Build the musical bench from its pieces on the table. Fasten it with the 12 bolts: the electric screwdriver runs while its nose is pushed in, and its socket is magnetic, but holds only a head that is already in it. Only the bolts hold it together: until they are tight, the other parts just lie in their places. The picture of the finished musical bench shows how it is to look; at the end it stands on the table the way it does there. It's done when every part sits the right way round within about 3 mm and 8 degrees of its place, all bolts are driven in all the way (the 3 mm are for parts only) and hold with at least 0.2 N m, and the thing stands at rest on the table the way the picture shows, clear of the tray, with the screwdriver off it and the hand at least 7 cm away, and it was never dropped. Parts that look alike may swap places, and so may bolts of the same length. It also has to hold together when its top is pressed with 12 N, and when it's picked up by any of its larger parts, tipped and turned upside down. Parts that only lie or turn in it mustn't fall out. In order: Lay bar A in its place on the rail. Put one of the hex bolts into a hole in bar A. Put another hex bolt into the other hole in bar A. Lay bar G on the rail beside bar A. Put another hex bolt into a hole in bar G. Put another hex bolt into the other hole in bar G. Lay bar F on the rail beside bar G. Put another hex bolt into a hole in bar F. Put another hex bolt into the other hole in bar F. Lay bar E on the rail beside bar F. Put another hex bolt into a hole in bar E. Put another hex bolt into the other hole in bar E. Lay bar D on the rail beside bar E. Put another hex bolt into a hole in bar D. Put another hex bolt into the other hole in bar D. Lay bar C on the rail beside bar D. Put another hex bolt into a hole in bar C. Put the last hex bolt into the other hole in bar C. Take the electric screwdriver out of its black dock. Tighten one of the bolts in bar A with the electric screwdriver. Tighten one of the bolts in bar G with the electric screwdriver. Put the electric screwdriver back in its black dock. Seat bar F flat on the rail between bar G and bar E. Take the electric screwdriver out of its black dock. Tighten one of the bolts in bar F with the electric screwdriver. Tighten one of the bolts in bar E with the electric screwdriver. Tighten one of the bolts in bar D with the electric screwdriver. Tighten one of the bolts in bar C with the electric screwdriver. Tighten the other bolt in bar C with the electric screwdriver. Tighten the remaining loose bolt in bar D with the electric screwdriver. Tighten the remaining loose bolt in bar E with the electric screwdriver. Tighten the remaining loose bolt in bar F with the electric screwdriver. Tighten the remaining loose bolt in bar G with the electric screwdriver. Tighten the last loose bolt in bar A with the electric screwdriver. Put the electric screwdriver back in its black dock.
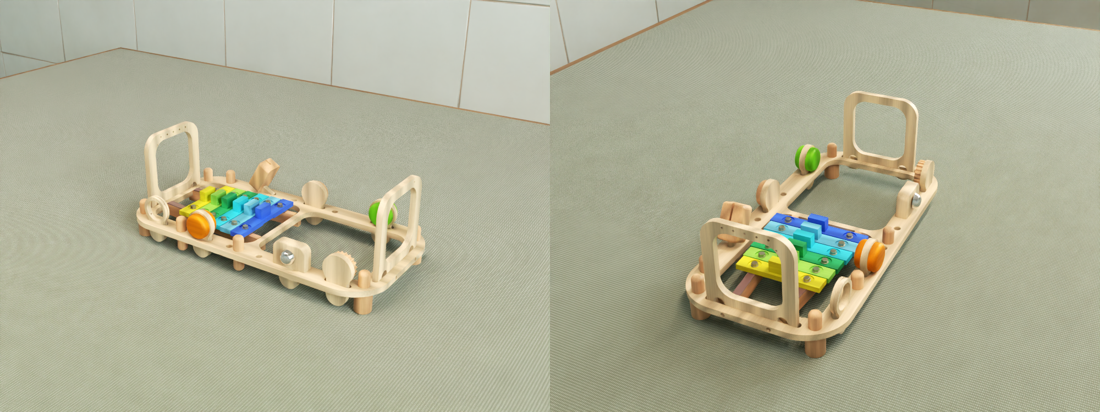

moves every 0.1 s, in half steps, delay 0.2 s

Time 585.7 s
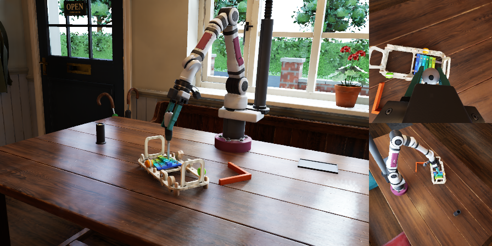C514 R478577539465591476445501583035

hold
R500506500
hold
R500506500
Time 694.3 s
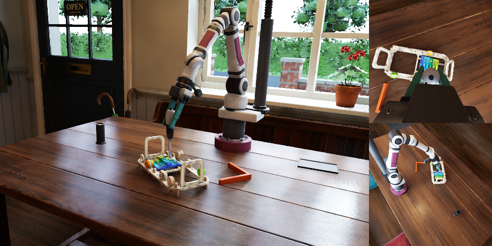C514 R480574534464590476442499581035

R500504502
R500504502
R500502502
R500502500
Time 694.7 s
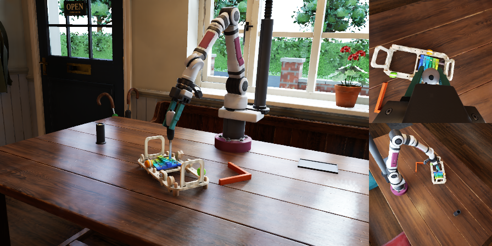C514 R480575535465590476442499581035

R500504500
R500506500
R500506502
R500506502
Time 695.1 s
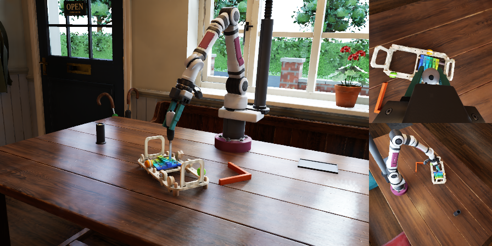C514 R480576535465590475442500581035

R500506502
hold
hold
hold
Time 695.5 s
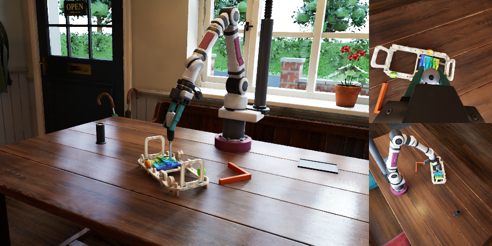C514 R480576535465590475442500581035

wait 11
R499504504
R499504506
R499504506
R499506506504500499500
R498504502
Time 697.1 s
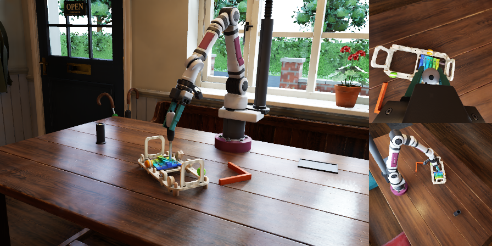C514 R480576535465590474442500581035

R500504500
hold
R500504500
hold
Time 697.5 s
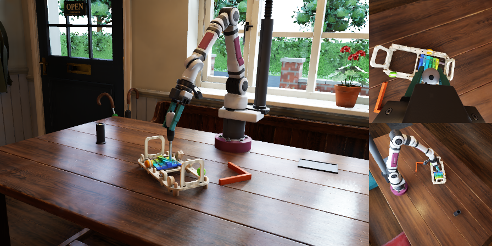C514 R480576535465590475442500581035

hold
hold
hold
hold
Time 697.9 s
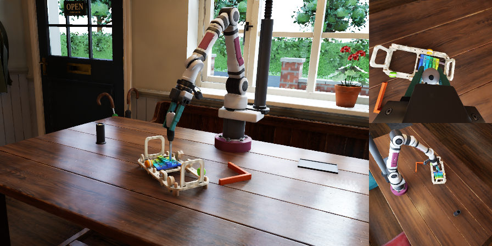C514 R480576535465590475442500581035

hold
hold
hold
hold
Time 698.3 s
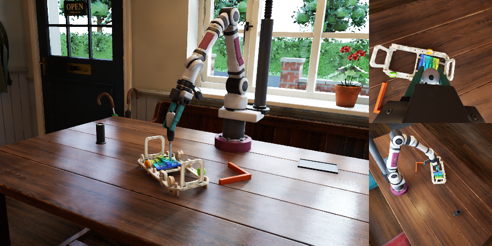C514 R480576535465590475442500581035

hold
R500506502
hold
hold
hold
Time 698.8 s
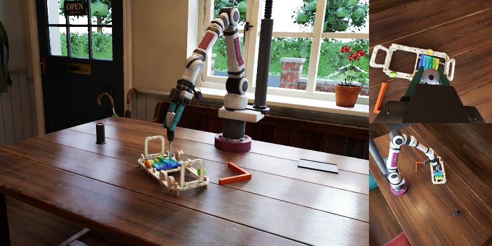C514 R480576535465590475442500581035

R500506500
hold
hold
hold
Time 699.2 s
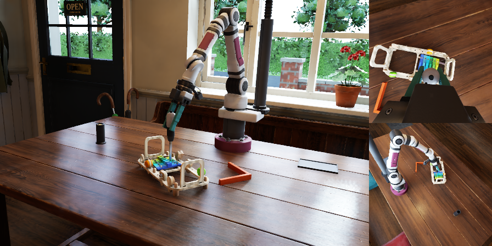C514 R480577535465590475442499581035

R498506502
hold
R500506502
hold
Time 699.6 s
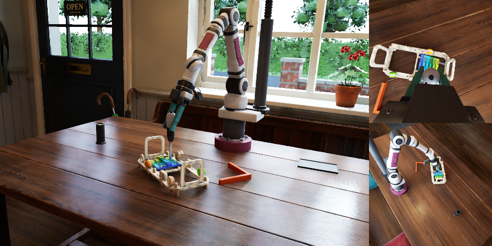C514 R480577535465590475442500581035

hold
hold
hold
hold
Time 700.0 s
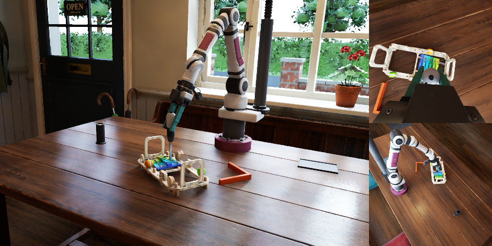C514 R480577535465590475442500581035

hold
hold
hold
hold
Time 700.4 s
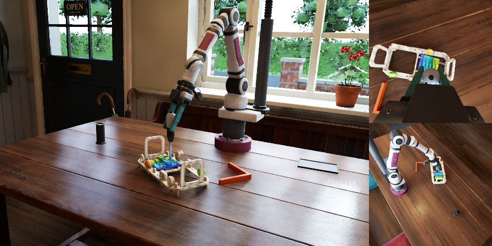C514 R480577535465590475442500581035

R500506500
hold
R500506500
R500506502
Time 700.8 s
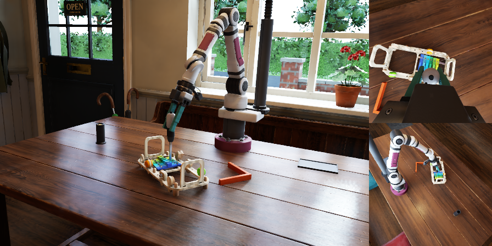C514 R480577535465590475442499581035

hold
hold
R498506500
hold
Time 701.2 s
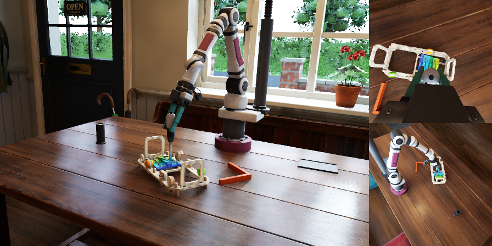C514 R480577535465590475442500581035

R500506502
R500506502
hold
hold
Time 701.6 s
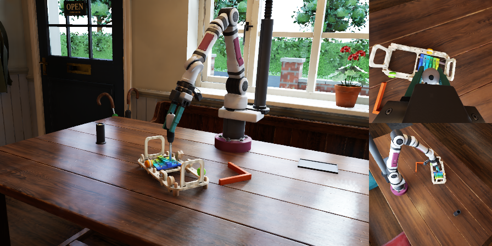C514 R480578535465590475442500581035

hold
hold
R498506502
hold
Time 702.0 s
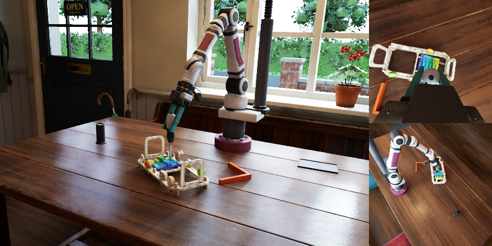C514 R480578535465590475441499581035

hold
hold
hold
hold
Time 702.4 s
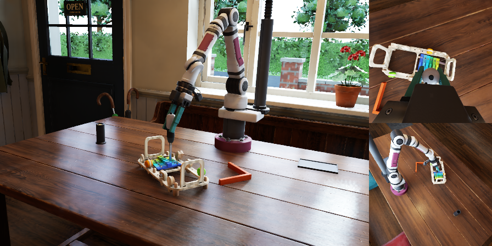C514 R480578535465590475442500581035

hold
hold
hold
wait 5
R500502500
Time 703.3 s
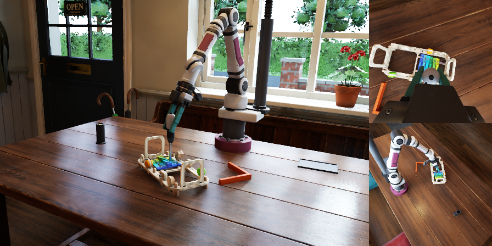C514 R480578535465590475442500581035

R500496500
R500498498
R501500496502500502500
R502500491507500505500
R504502489509500506500
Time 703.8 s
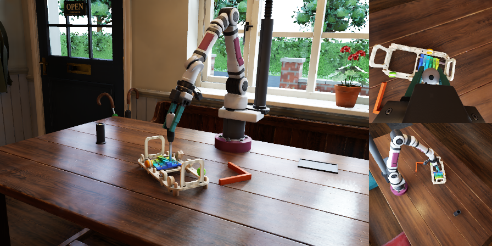C514 R480577535465591476442499581035

R505502485509500506500
R509502482512500508500
R510502480514500510500
R510502478514500510500
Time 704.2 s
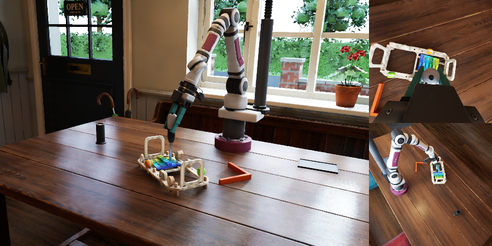C514 R481577533461591483442491581035

R512504475514498510500
R514504475516498511500
R514506477516500509500
R512506479514500510500
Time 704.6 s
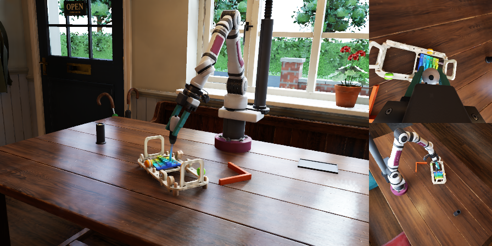C514 R484578528453588497444473578035

R509506482512498508500
R507504484511498506500
R508504488509500506500
R507502493505500505500
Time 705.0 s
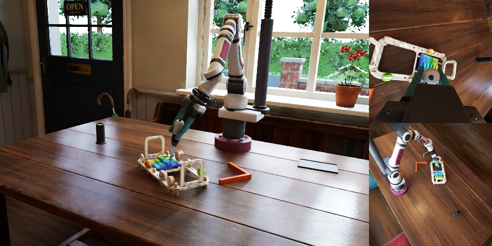C514 R486579524447585507446460574035

R502490498498500500500
R497476505491500494500
R490472512482500489500
R485478519475500486500
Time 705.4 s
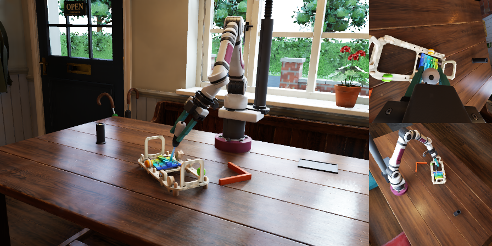C514 R487579523446583509447458573035

R486486523473502485500
R486490523473502485500
R486492521473502485500
R486492521475502486500
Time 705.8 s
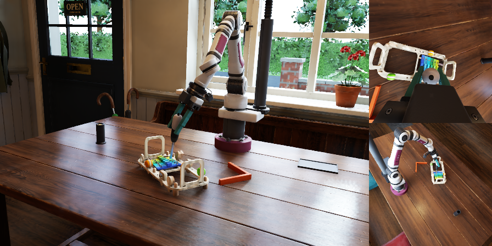C514 R485575526453588495444475579035

R489494516480500490500
R492496512486500492500
hold
R498498502498500498500
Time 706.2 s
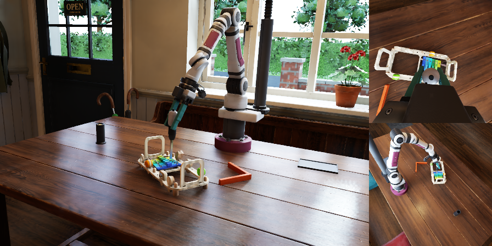C514 R482574530462590478443496582035

hold
hold
hold
hold
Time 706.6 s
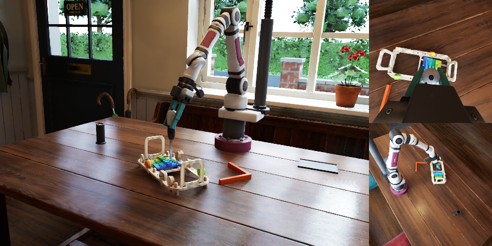C514 R481573531464590475443500582035

hold
hold
hold
hold
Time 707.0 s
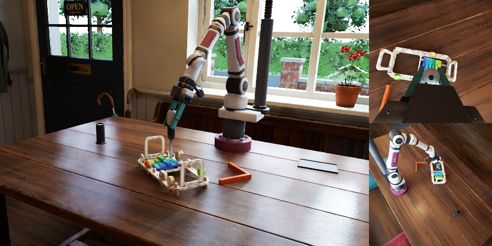C514 R481573531464590476443499582035

hold
hold
hold
hold
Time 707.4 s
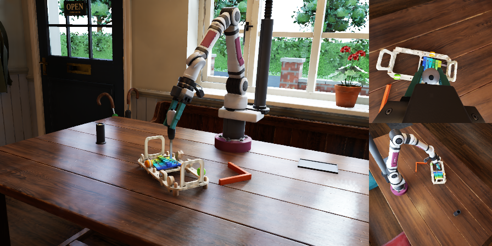C514 R481573531464590476443499582035

hold
hold
hold
hold
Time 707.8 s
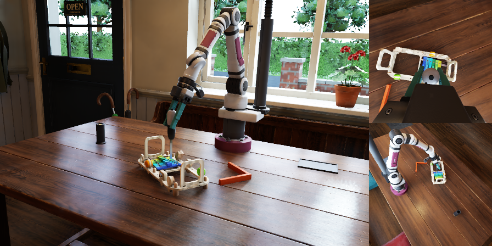C514 R481573531464590476443499582035

hold
hold
hold
hold
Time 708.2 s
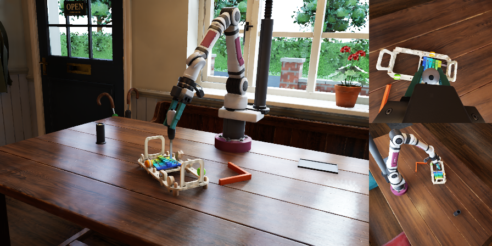C514 R481573531464590476443499582035

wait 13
R502500502499498504500
R505502503
R507502505
R507502505
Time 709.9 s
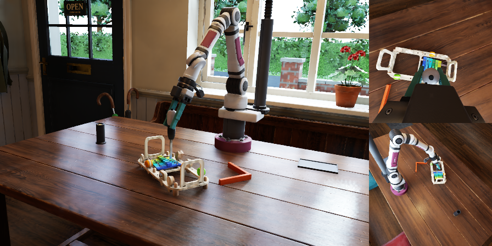C514 R481573531463589475443499582035

R507502503
R507502503
R504502501
R504502499
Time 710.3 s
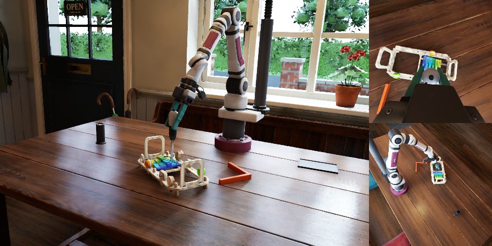C514 R483574532462589475442499582035

R506500499
R506500499
R502502500
R500504500
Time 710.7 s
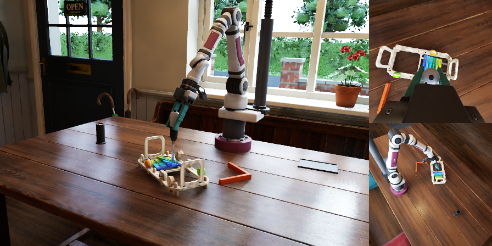C514 R484575532462589475442499582035

R500504500
R502506502
hold
R502508500
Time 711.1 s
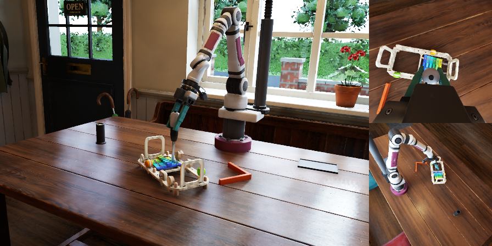C514 R484575532462589475442499582035

hold
R502508500
hold
hold
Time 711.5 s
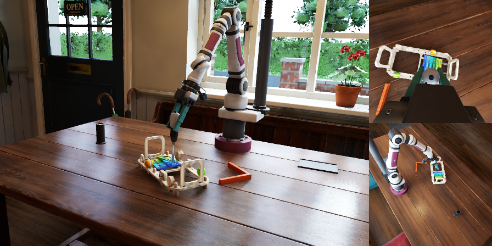C514 R484576532461589475442498582035

hold
hold
hold
hold
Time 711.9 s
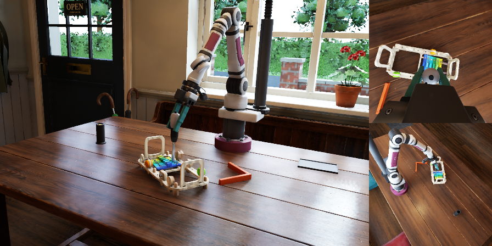C514 R484576532462589475442498582035

hold
hold
hold
hold
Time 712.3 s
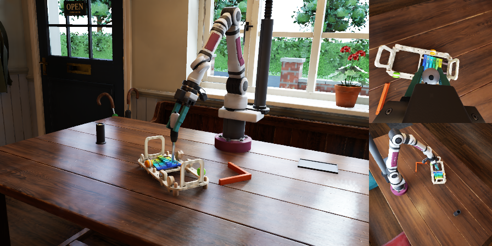C514 R484576532462589475442498582035

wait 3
R498506500
hold
R498506500
hold
R500506500
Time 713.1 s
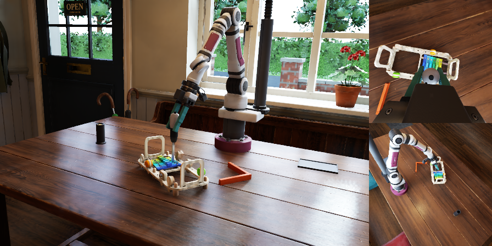C514 R483576532462589475442499582035

hold
R500506500
hold
hold
